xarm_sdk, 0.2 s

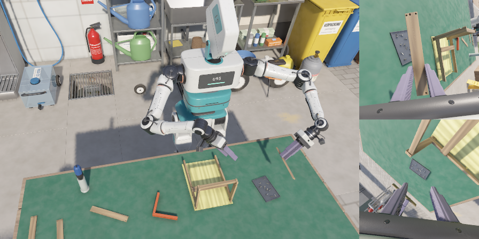R 525 -34 287, 20 63 -75, -83 -30 -47, 57. L 519 310 178, 15 -72 -68, -6 -69 72, 29. Base. Camera 1283 -536 1395, -68 20 -71, 24 97 4
right.set_servo_cartesian([525.1, -33.6, 287.3, -148.0, 27.6, -54.2])
right.set_gripper_position(375)
left.set_servo_cartesian([519.3, 310.0, 178.4, 133.3, -8.6, 3.9])
left.set_gripper_position(194)
base.move(0.0, 0.0, 0.0)

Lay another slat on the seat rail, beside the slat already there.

right.set_servo_cartesian([523.8, -22.3, 299.9, -143.4, 28.5, -49.5])
left.set_servo_cartesian([517.8, 272.3, 207.6, 121.0, -0.7, 8.7])
left.set_gripper_position(0)
